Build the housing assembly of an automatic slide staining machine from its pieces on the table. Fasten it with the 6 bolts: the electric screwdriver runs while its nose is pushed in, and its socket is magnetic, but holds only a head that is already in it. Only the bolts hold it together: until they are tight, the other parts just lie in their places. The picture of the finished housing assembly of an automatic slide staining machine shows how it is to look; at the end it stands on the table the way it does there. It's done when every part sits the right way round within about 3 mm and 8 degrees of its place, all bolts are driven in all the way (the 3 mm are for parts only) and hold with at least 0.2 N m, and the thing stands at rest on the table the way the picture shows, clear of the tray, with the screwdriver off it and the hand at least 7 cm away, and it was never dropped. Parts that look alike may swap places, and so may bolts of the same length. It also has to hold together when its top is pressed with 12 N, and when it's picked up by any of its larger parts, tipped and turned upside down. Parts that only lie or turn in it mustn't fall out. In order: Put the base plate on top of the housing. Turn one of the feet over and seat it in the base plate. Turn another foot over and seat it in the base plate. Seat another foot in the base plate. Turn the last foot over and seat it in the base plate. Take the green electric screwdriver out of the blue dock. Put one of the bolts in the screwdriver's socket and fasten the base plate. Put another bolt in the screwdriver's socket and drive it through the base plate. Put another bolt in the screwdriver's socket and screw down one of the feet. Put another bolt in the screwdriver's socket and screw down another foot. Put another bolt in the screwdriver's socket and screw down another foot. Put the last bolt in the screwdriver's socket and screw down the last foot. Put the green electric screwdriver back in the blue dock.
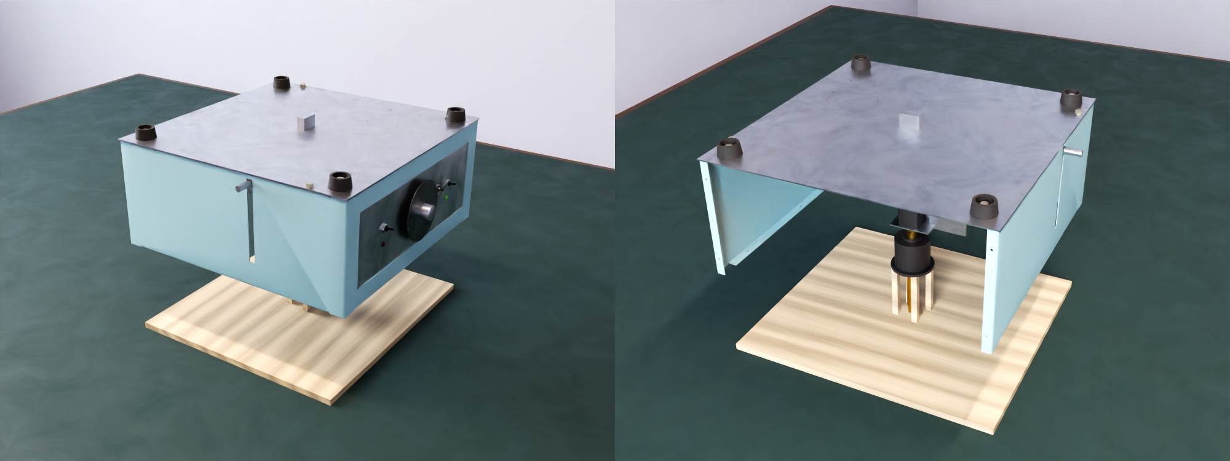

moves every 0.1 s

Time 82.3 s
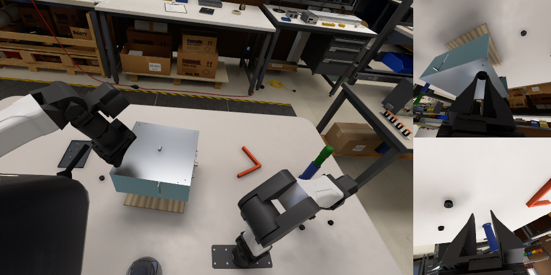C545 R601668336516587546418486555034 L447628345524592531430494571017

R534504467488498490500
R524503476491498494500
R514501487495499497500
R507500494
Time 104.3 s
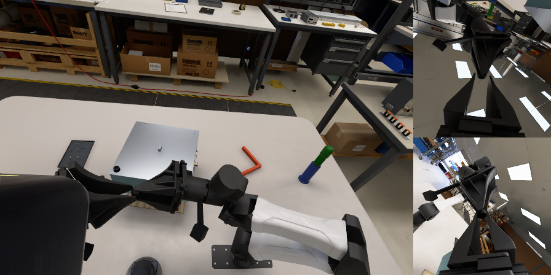C545 R474591302404472499527407527018 L474593305586490550451513586028

L500500500499500499496
L500500500500500499496
L500500500500500500496
L500500500500500500496
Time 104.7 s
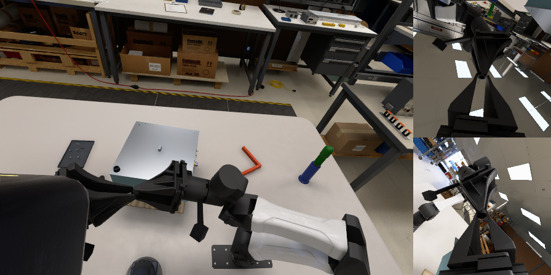C545 R474591302404472499527407527018 L475593305586489550451514586018

L500500500500500500496
L500500501500500500496
L500500500
L500500500500500500496
L500500500
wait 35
R500499500500500500515
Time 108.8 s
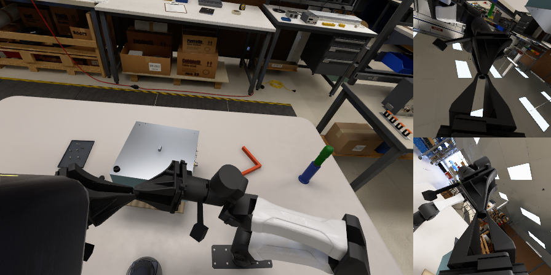C545 R474591302404472499527407527018 L475593305586489550451514586017

R500499500500500500514
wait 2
R501500500
R503501501 L498500499
R505503503500500500505 L496500499501499501500
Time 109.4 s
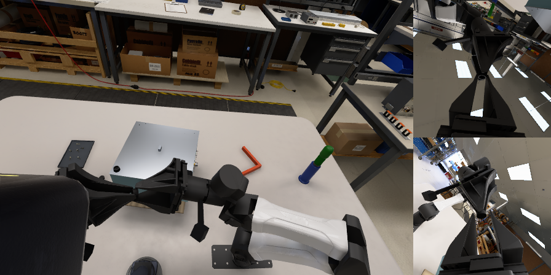C545 R475591302404472500527408526032 L474593305586489550451514586017

R509508509500501498500 L492503502502498505500
R512514516500504496500 L488507508503495509500
R514521528501508493497 L485511519504491516500
R515526539501513490500 L484515530505488522500
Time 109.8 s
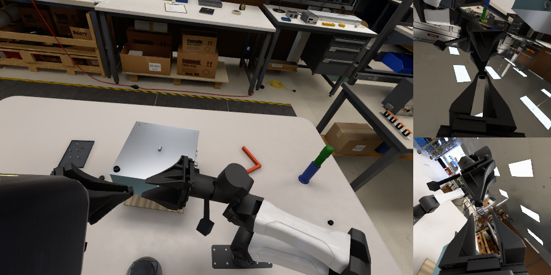C545 R478595308403476504524406524036 L470595308583497555445505583017

R516528548501516488500 L486514538505486527500
R518528553501519487500 L488512544503484529500
R523526555502521487500 L491511548499484530500
R528521555503522487500 L494512551494484530500
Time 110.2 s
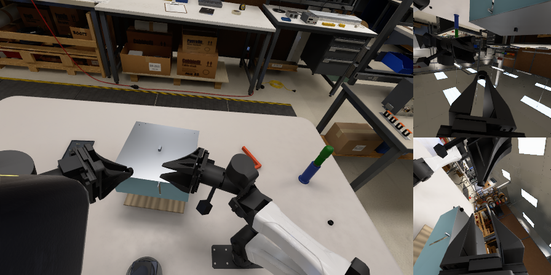C545 R483605325403489524515403519034 L466599321570519569434483573017

R533516552505523487500 L495513554489484528500
R538512548506524487500 L495514556485485526500
R544510546507525486500 L494517557482485522500
R549508543508526485500 L492519557480486518500
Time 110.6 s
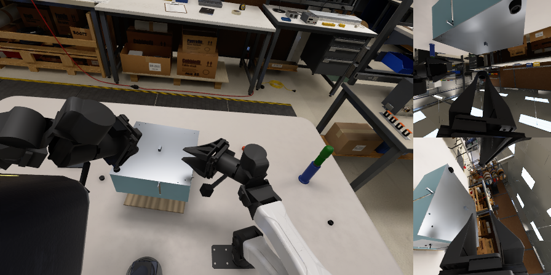C545 R497611347417503555501400507034 L463604344539554574428468562017

R554505539508526484500 L491521556479486514500
R557502534508525483500 L490522554480487510500
R559501530507525481500 L490524553481488506500
R560501526506525480500 L488525553482490503500
